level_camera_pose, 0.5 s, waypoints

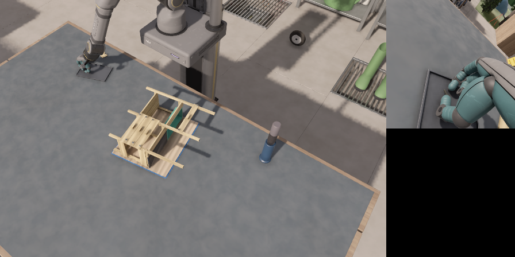R -501 1133 1164, -6 100 -7, -77 0 64, 5, tips 15 27 91, 15 52 92, 5 36 62. Base. Camera 1138, 1 81 59, 100 -1 0
R375783541494600493423500564005t500500500i500500500m500500500 B500500500

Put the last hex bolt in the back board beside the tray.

R375785541494600493423500564005i501500500m500500499
